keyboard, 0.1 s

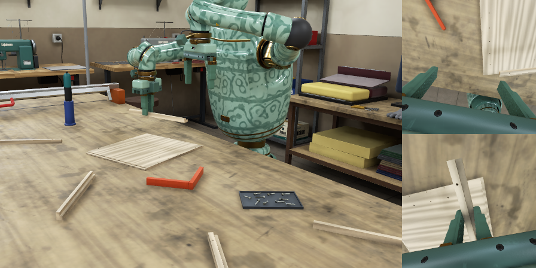R -192 331 1511, 0 100 0, 57 0 82, 19. L -2 187 1293, 0 100 0, -59 -1 81, 110. Base. Camera 439, 0 26 96, 100 -2 0

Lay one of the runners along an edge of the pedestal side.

R> d4 f8 s3 x18
